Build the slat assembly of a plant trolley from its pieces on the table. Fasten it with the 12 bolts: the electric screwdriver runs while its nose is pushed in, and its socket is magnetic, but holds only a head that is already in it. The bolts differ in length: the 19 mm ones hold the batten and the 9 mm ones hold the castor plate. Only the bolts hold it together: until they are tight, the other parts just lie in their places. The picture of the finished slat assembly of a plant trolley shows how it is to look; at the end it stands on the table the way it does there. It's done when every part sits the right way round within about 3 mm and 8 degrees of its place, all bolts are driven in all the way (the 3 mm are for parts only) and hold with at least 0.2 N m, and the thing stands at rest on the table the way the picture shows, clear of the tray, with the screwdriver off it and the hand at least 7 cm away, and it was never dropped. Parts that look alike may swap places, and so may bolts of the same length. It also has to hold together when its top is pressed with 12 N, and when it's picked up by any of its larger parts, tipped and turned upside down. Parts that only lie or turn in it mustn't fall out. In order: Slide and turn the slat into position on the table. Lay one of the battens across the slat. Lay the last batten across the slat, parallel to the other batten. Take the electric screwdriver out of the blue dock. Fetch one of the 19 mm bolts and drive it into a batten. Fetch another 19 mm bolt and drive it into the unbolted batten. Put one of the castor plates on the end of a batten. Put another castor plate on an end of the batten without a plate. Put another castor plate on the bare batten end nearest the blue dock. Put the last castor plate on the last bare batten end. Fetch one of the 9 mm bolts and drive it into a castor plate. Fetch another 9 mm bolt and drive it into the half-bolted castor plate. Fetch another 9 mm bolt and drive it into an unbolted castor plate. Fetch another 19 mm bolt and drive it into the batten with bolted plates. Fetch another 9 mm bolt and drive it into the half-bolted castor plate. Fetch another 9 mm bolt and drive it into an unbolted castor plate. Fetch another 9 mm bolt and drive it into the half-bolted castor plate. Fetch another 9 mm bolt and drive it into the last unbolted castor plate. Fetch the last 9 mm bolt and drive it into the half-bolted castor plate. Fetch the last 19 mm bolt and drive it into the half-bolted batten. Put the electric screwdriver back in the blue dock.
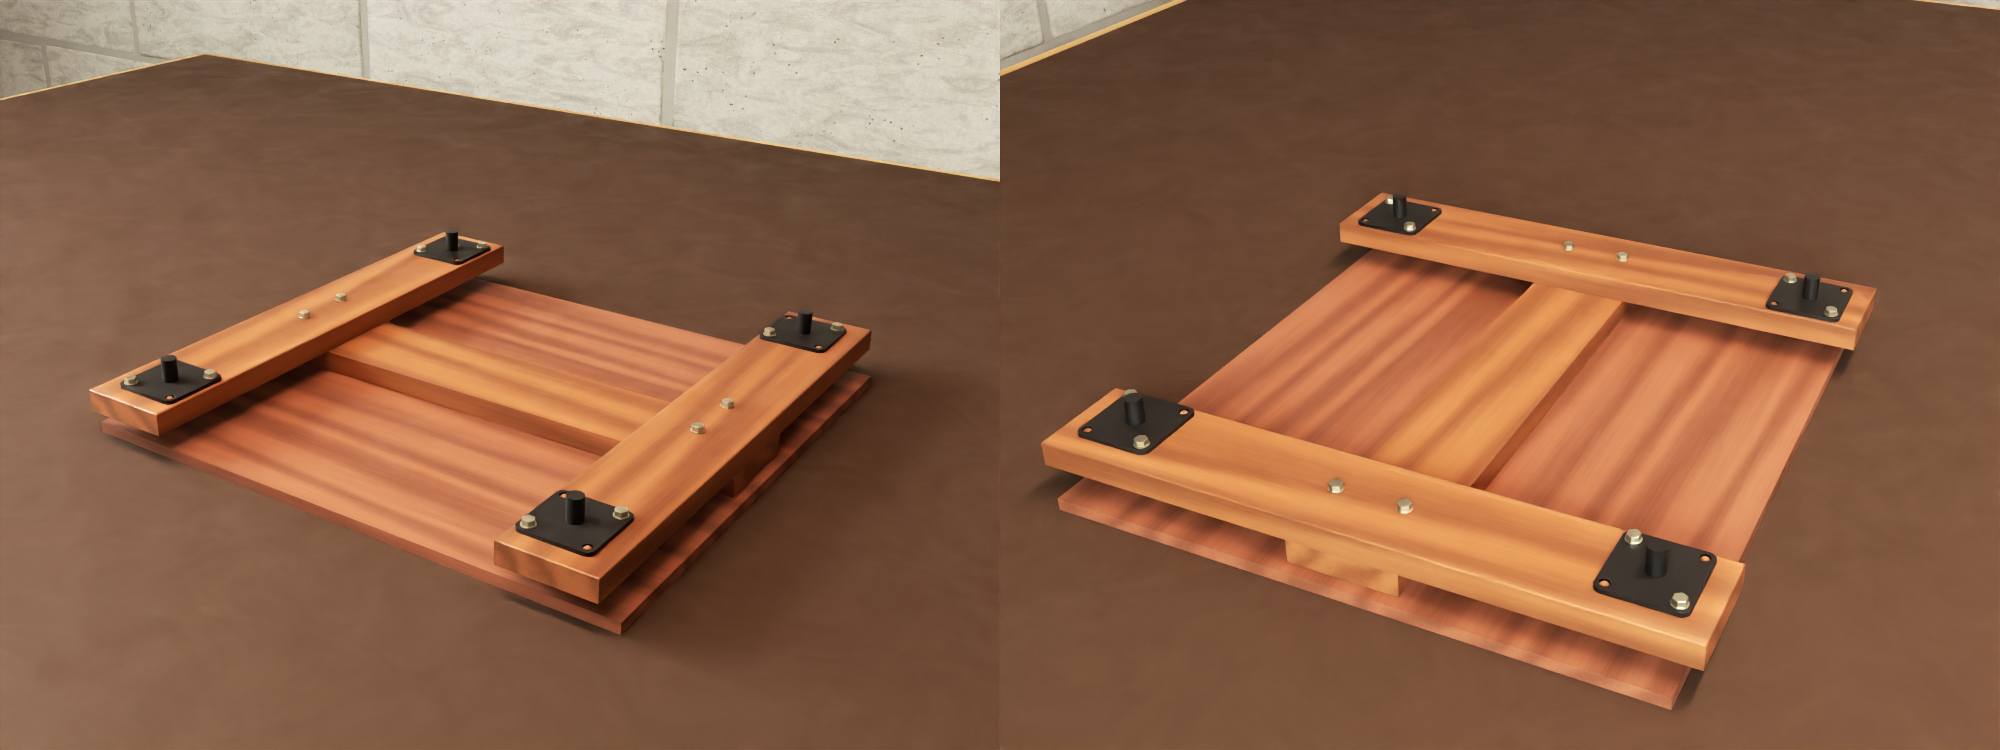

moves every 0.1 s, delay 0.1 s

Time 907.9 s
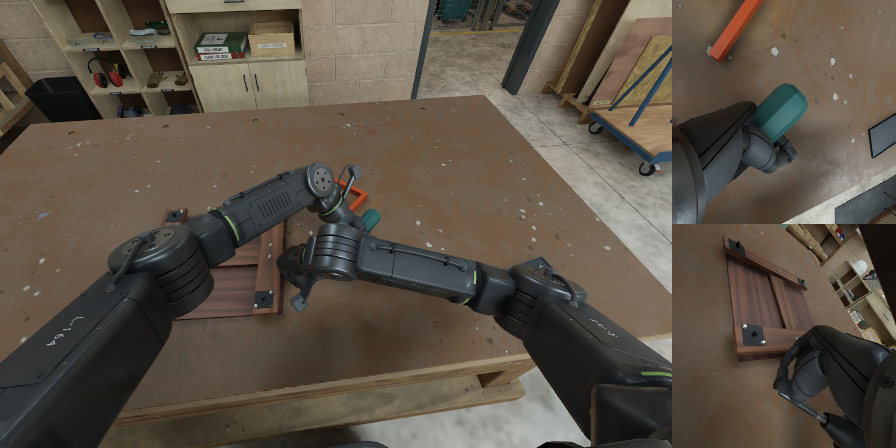C549 R480634327501600499424502565000t515534590i516545591m506537556r492535550l482534545e572601298 L524633348574532441503411454000t512463596i518477594m506467565r492468564l481469562e448582301

hold
hold
hold
Li503517484
hold
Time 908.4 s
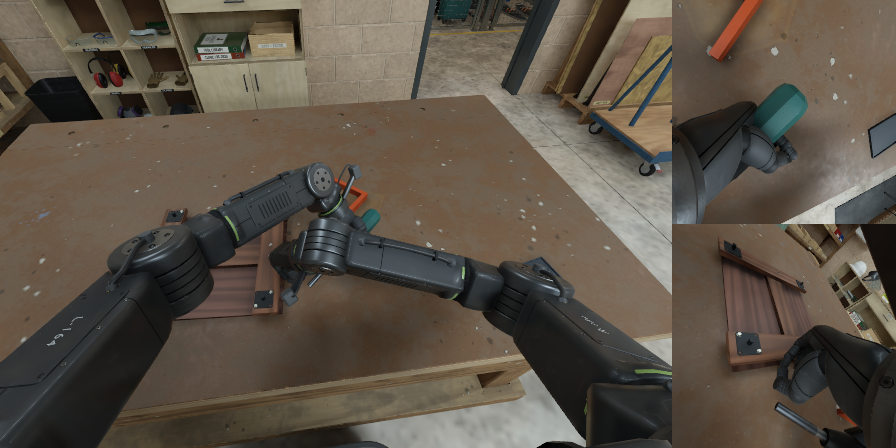C549 R477634329500600499424501565000t515534590i516545591m506537556r492535550l482534545e568601300 L524633348574532441503411454000t512463596i518477594m506467565r492468564l481469562e448582301

hold
Li504518483
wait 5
R504503496
R509508493t501502499
R516514489 Li504518483
R520518487
R520516490
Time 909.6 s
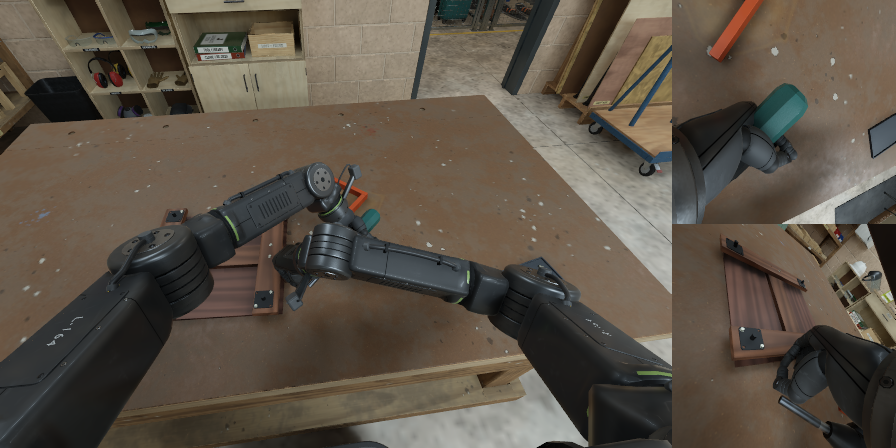C549 R480636328500600499424501565000t515534590i516545591m506537556r492535550l482534545e571602298 L524633348574532441503411454000t512463596i518477594m506467565r492468564l481469562e448582301

R516510495
hold
R505500500
R501499499
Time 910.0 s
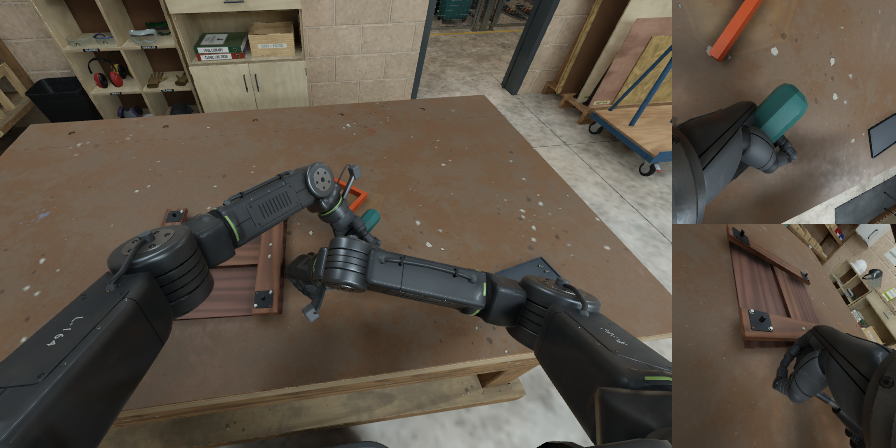C549 R485640326500600499424501565000t515534590i516545591m506537556r492535550l482534545e576603295 L524633348574532441503411454000t512463596i518477595m506467565r492468564l481469562e448582301

hold
hold
hold
Rt500502499i501497498r500499501 Li503517484
R500499500t500505498i501494496
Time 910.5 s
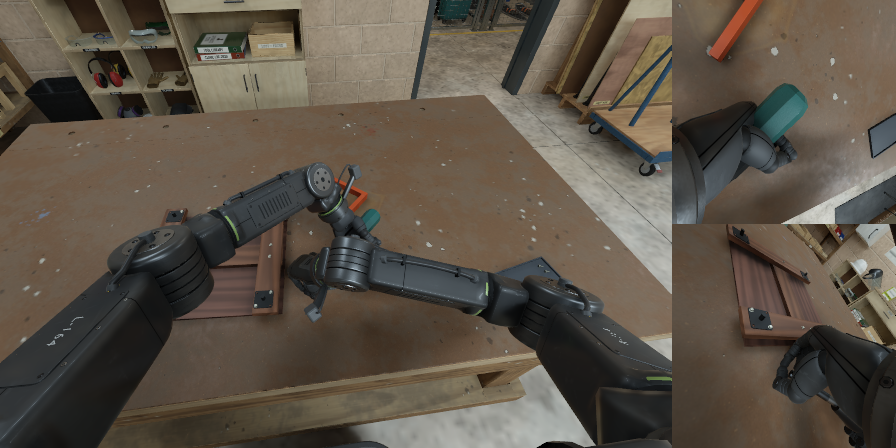C549 R486640326500600499424501565000t515534590i516545591m506537556r492535550l482534545e577603295 L524633348574532441503411454000t512463596i518477594m506467565r492468564l481469562e448582301

R501499501t501509495i502490493r500500499
R501498502t501511494m500500499l500500499 Li504518483
Ri502489492m500500498r500501498l500500498
R501498501501500499500r500501498
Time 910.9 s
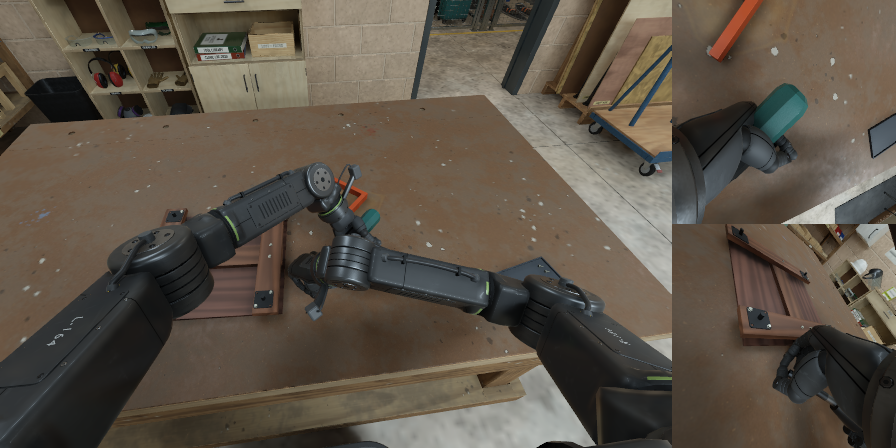C549 R486640326500600499424501565000t515534590i516545591m506537555r492535549l482534545e577603295 L524633348574532441503411454000t512463596i518477595m506467565r492468564l481469562e448582301

R501498501503500497500m500500498l500501499
R501498502506500494500l500501499
R501498502509500492500
R501498502510500492500r500500499 L499499498
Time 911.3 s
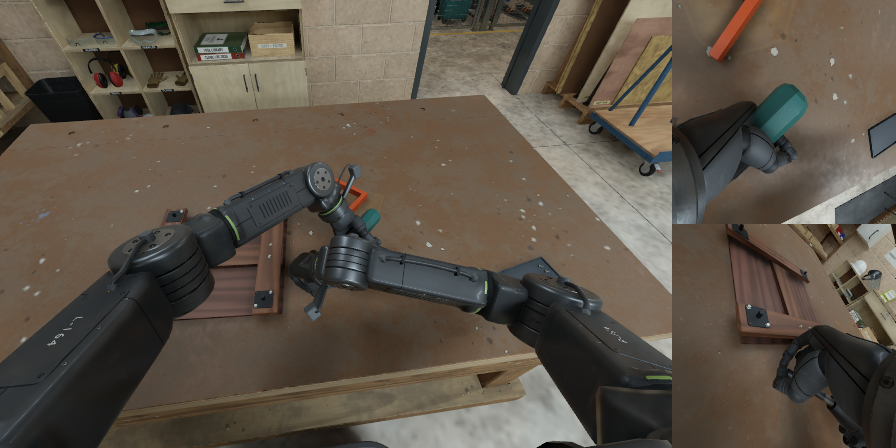C549 R486640327504600503424501565000t515535590i517545591m506537553r492536548l482535543e576602295 L524633348574533441503411454000t512463596i518477595m506467565r492468564l481469562e448582301

R502498503508500494500
R503499503505500496500
R504498503
R503499503i501490493 Li504517484
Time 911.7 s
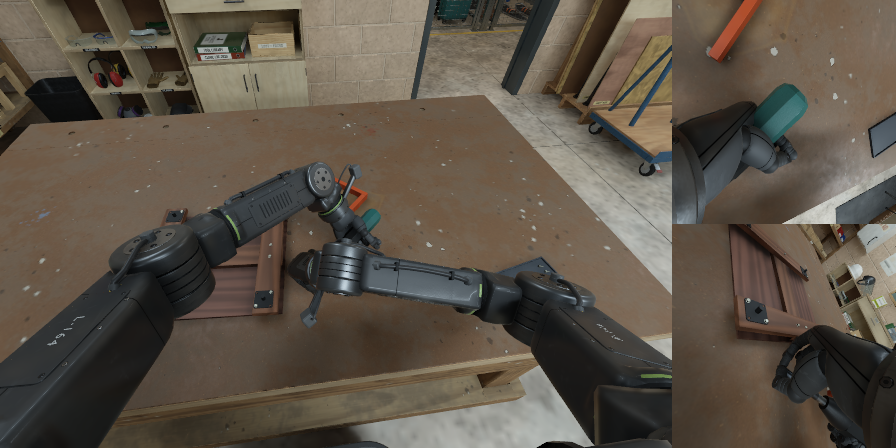C549 R487639328510599510424501565000t516534591i517544591m506537553r492536547l482535543e575602296 L524633348574533441503411454000t512463596i518477594m506467565r492468564l481469562e448582301

R503499503
R503499503t500511493i501492496
hold
hold
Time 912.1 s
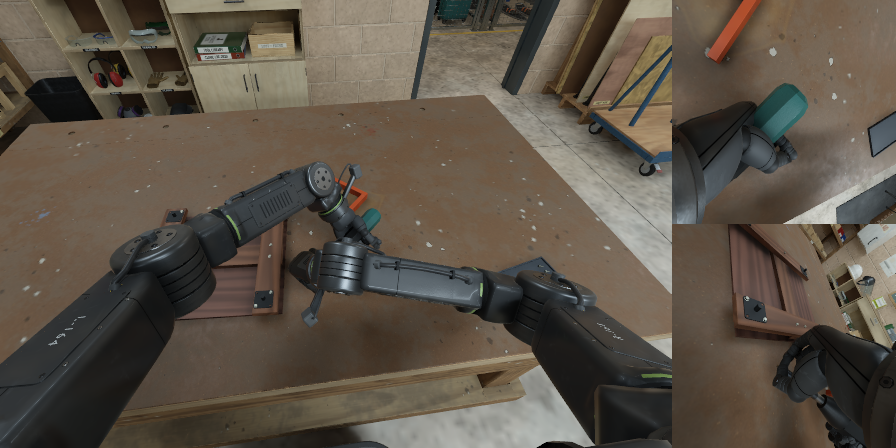C549 R488639329511599511424501565000t516536589i516543590m506537553r492536547l482535543e575602296 L524633348573532440502411454000t512463596i518477594m506467565r492468564l481469563e449582301

Ri502491495
Rt500510494
hold
Lt511481492i503517484
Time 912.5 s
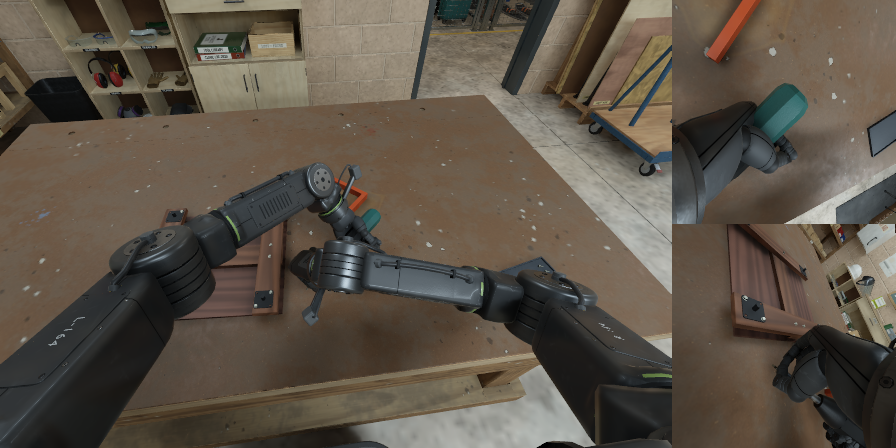C549 R488639329511599511424501565000t516536590i516542590m506537553r492536547l482535543e575602296 L524633348574532441501411454000t512463597i518477594m506467565r492468564l481469563e448582301

hold
R500499499t500511493 L499498498500500501500
Ri502491494
Li504518483
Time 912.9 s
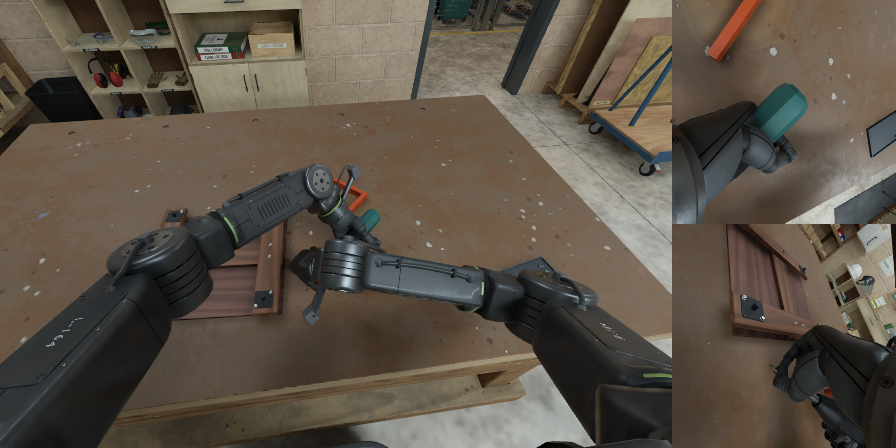C549 R488639329511599511424501565000t516536590i516543590m506537553r492536547l482535543e575602296 L524633347574532441501411454000t511463597i518477594m506467565r492468564l481469563e447583301

Ri502490494 Lt511481491
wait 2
R499500498
R497502497
R496503496499500501500t500511493
R496503494495500505500t500506496i501495497m500500502r500500501l500500501 Li504518483
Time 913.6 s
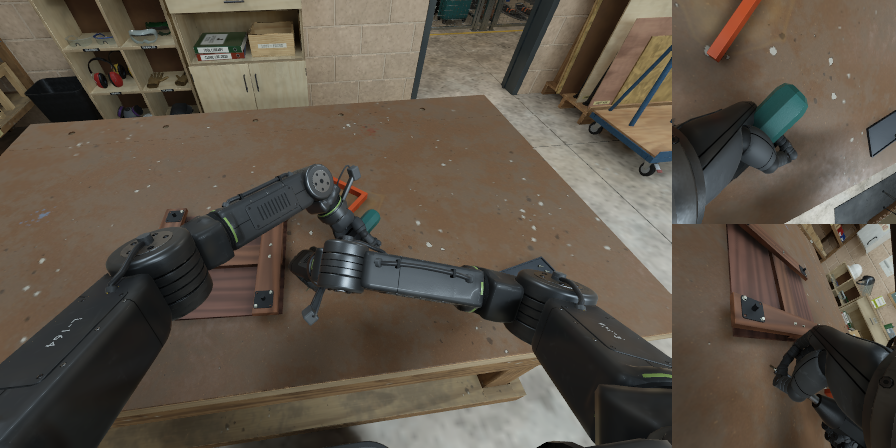C549 R488639329511599511424501565000t516536590i516542591m506537553r492536547l482535543e575602296 L524633347574532441501411454000t512463596i518477595m506467565r492468564l481469563e447583301

R496502494491500508500t499497499i500503500m500499506r500499505l500499503
R496501494490500509500t498492501i498509501m499500507r500497506l501498506
R496498494492500507500t498491501i499509501m499501506r500498507l500499504 L500498499t511482492
R495489491495500504500t499493501i499507501m500500505
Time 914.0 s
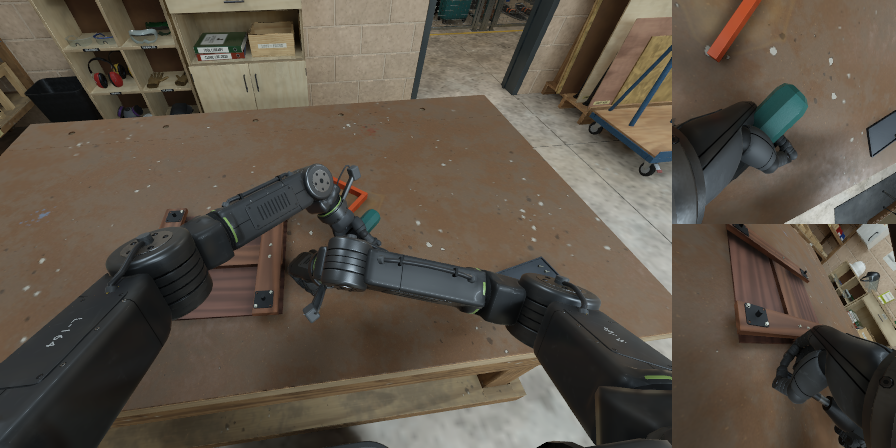C549 R486640327504600503424501565000t515532590i516547591m505537559r492534552l482533547e576603295 L524633347574532441501411454000t512463596i518477595m506467565r492468564l481469563e447583301

R498483486m500500502l500500501
R515484480499500501500l500499502
R535492477m500500501
R549505481m500500501l500500501
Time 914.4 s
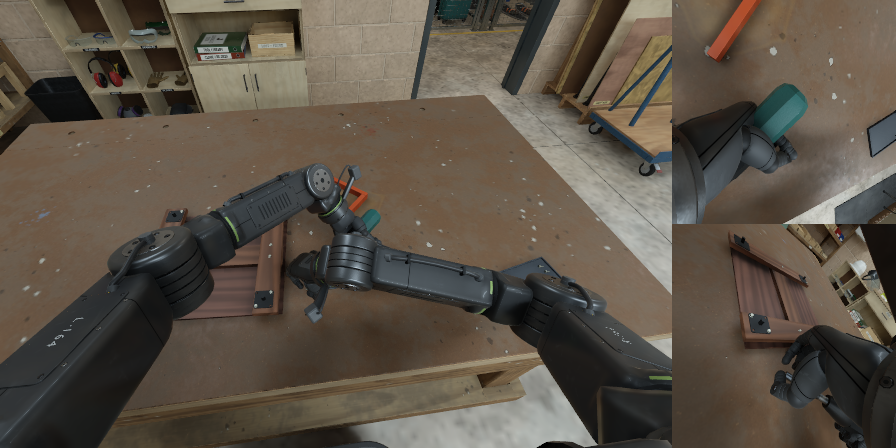C549 R488636323501600500424501565005t515527591i515552592m505537562r492533555l482533549e577602295 L524633347574532441501411454000t512463596i518477594m506467565r492468564l481469563e448582301

R553515486l500500501
R544519492 Li503517484
R532517495 Lt511481492
R518511498
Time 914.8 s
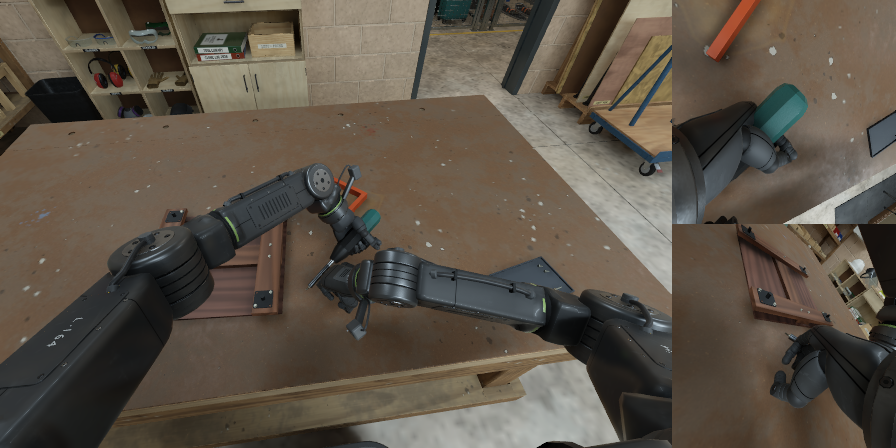C549 R502640319500600500424500565005t515527591i515552592m505537563r492533555l482533550e592600287 L524633348574532441502411454000t512463597i518477594m506467565r492468564l481469563e447582301

Li504518483
R503501499
hold
Lt511481491
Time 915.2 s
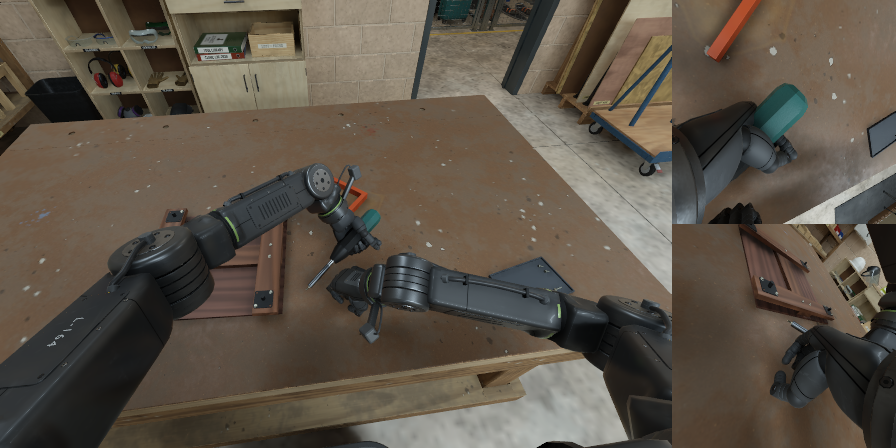C549 R506642319501600499424501565005t515527591i515552592m505537563r492533555l482533550e596599284 L524633348574532441501411454000t511463597i518477595m506467565r492468564l481469563e448582301

hold
hold
hold
Li504518483
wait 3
Lt511482492
hold
hold
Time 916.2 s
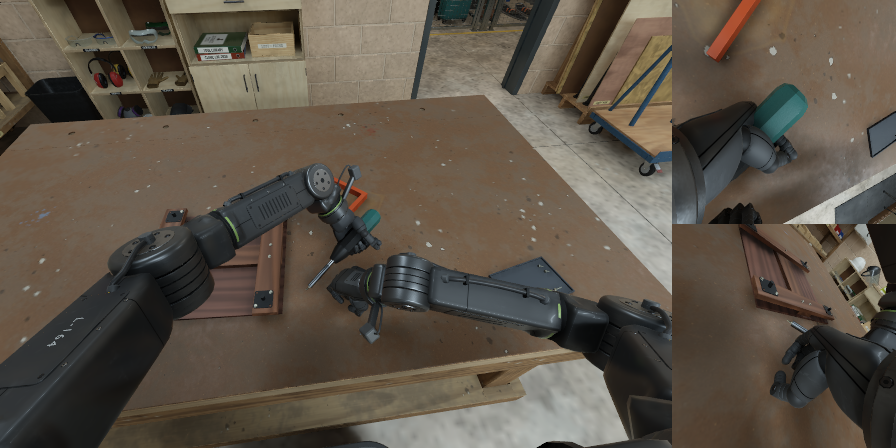C549 R506642319501600499424501565005t515527591i515552592m505537563r492533555l482533550e596599284 L524633348574532441501411454000t512463597i518477595m506467565r492468564l481469563e448582301

hold
Lt511481492
hold
Li503517484
hold
Lt511481491
hold
Li504518483
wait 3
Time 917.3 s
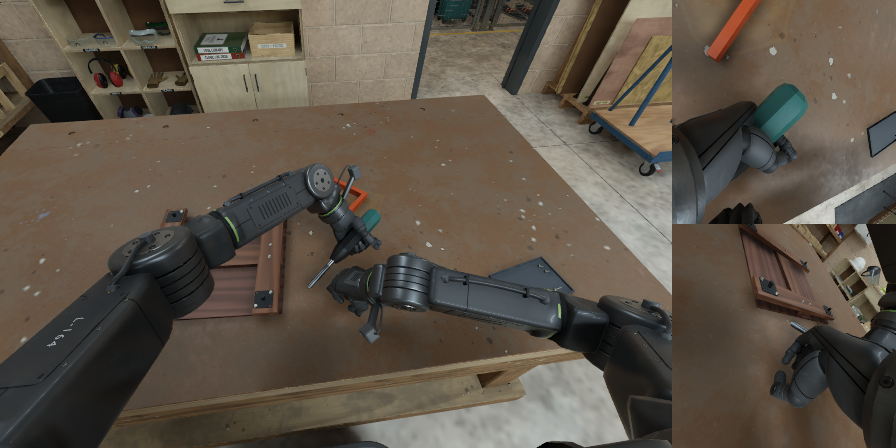C549 R506642319501600499424501565005t515527591i515552592m505537563r492533555l482533550e596599284 L524633348574532441501411454000t512463596i518477595m506467565r492468564l481469563e448582301

hold
hold
Li504518483
hold
hold
hold
Lt511482492
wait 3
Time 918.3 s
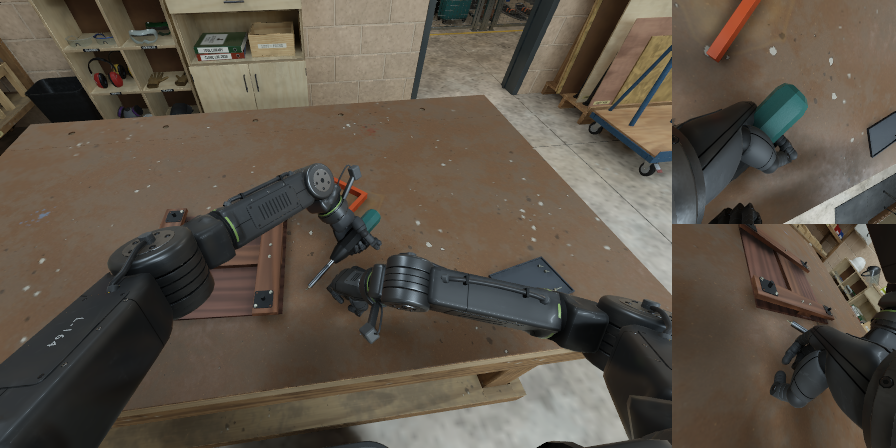C549 R506642319501600499424501565005t515527591i515552592m505537563r492533555l482533550e596599284 L524633348574532441501411454000t512463597i518477594m506467565r492468564l481469563e448582301

hold
R503499500 L495497500502500500500t511481492
R512498502 L487493502504498500500i503517484
R525497505 L476488507507496499500
R540495509 L463482513511493498500
R552495513500501500500 L453478518515491497500t511481491
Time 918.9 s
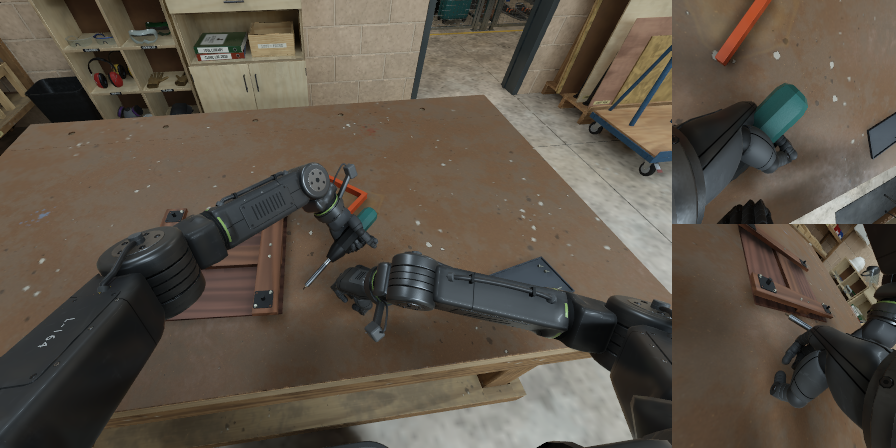C549 R509641319501600499424501565005t515527591i515552592m505537563r492533555l482533550e599597283 L521632349575533443502413451000t511463597i518477594m506467565r492468564l481469563e443582301

R561495516e542459480 L445474520517489497500i504518483
R566495518 L441472521518488496500
R568494519500501500500 L438472520518488496500
R568494518 L436473518518488496500e444493478
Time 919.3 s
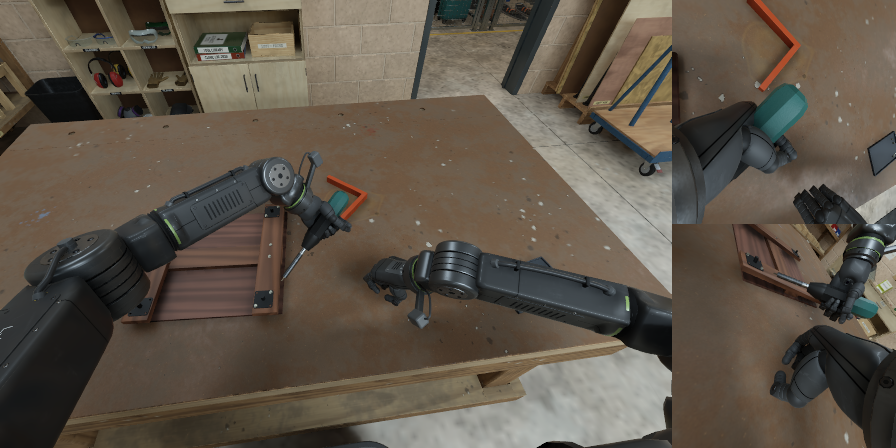C549 R527640324501600499425501566005t515527591i515552592m505537563r492533555l482533550e611586277 L506625356582539458505422437000t512463597i518477595m506467565r492468564l481469563e425581298

R568494518 L435473516519488496500
R568494517500501500500 L435474515519488496500
R569494516 L434475514519487496500i504518483
R570494516501502500500 L433475512519487496500e459496468
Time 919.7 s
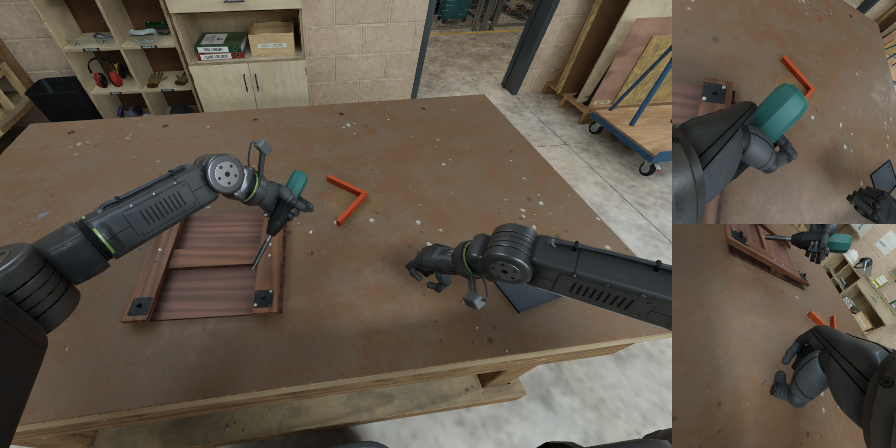C549 R548638330500600499425501566005t515527591i515552592m505537563r492533555l482533550e621573269 L486617363588541478511436424000t512463596i518477595m506467565r492468564l481469563e407579291

R570494516 L433475511519487496500
R570493516 L433475509519488496500t511482492
R570493516500501500500 L432477507519487496500
R570492516500501500500 L432479506520487496500e472500465
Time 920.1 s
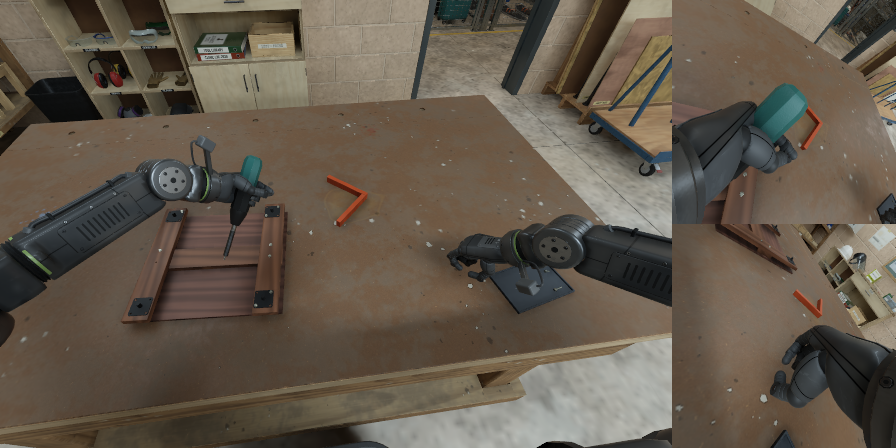C549 R570637335500600499426500567005t515527591i515552592m505537563r492533555l482533550e625564262 L466610368592539499519452414000t512463596i518477595m506467565r492468564l481469563e395578281

R570492516 L432481505520487496500
R569492516501501500500 L432483504520487496500
R569493516 L431485503520486496500
R567493516501501500500 L430486502520486495500t511481492
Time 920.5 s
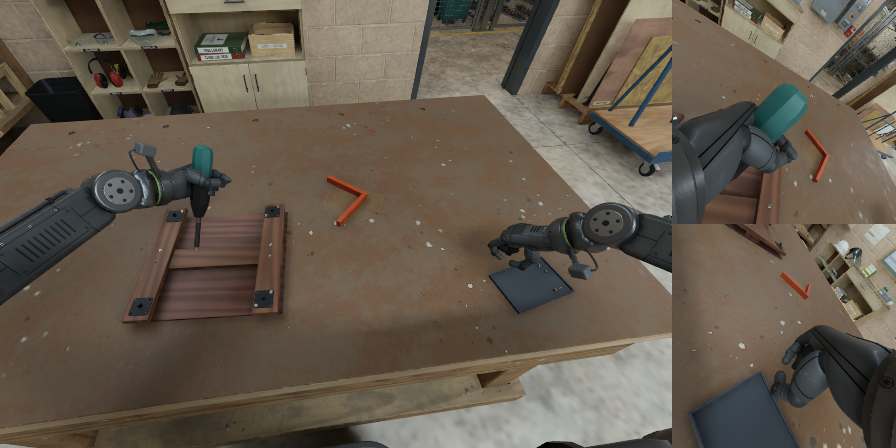C549 R592635340500600499427500568005t515527591i515552592m505537563r492533555l482533550e626561260 L445603372593532519529470409000t512463597i518477594m506467565r492468564l481469562e386579270

R563494514 L430486500521486495500i504517484
R554494512 L430487498521486495500
R542496509500501499500 L431489497521486496500
R529497506 L433493496520486496500t511481491
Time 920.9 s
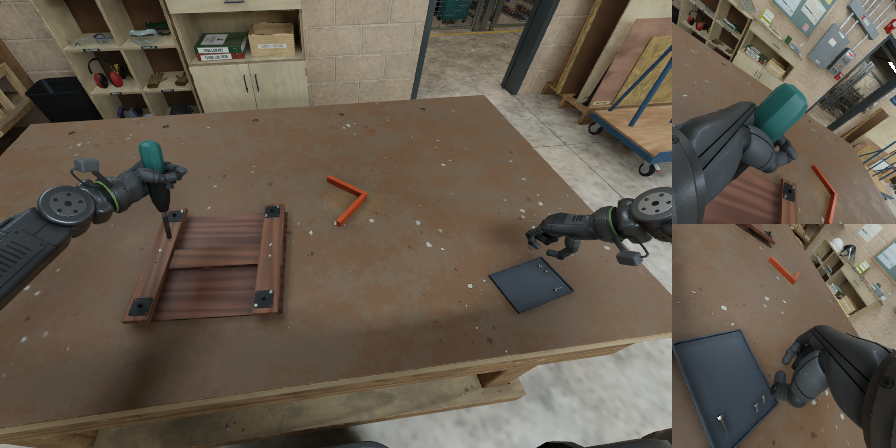C549 R613633345499600500427499568005t515527591i515552592m505537563r492533555l482533550e625563262 L423599373590520539541488410000t511463597i518477594m506467565r492468564l481469562e384586260

R516498503 L436496496519486495500
L445498496517488495500
L457499496513491496500
L472499497509494498500
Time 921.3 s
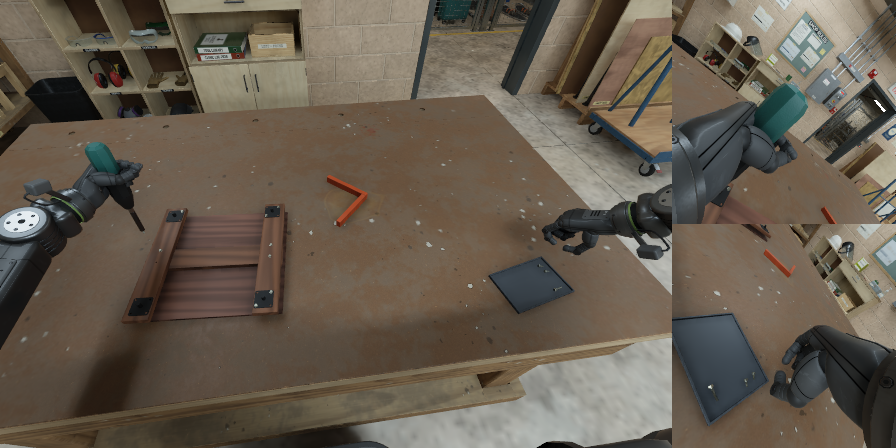C549 R620633347500600500428500569005t515527591i515552592m505537563r492533555l482533550e624565264 L402596373584506554554505416000t512463597i518477594m506467565r492468564l481469562e390598256

L486499498505496499500
L495498499i503517484
hold
hold
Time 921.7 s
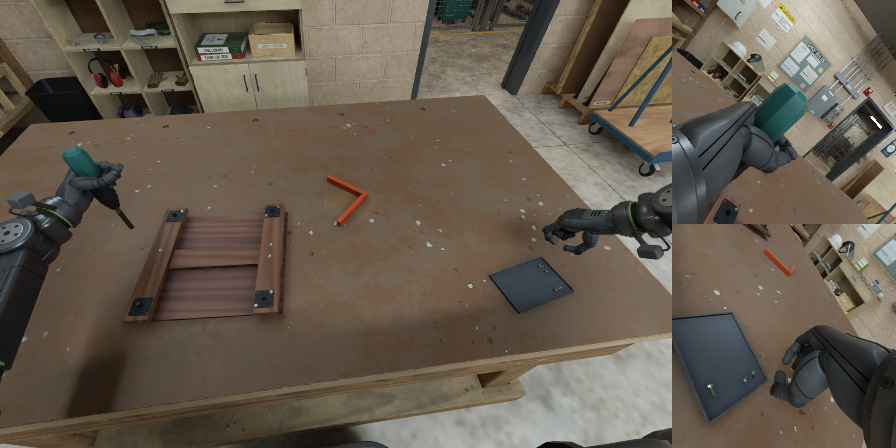C549 R620633347500600500428500569005t515527591i515552592m505537563r492533555l482533550e624565264 L395596373581500559559510420000t512463597i518477594m506467565r492468564l481469562e393602256

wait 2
Li504518484
hold
Li504518483
Lt511482492i504520481
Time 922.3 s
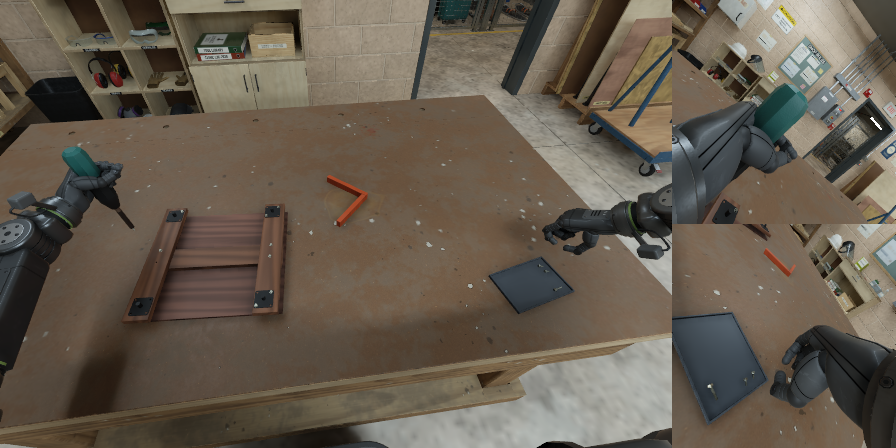C549 R620633347500600500428500569005t515527591i515552592m505537563r492533555l482533550e624565264 L395596373581499559559510420000t511462596i518476596m506467565r492468564l481469562e394602256

L500498499499500500500
hold
hold
hold
hold
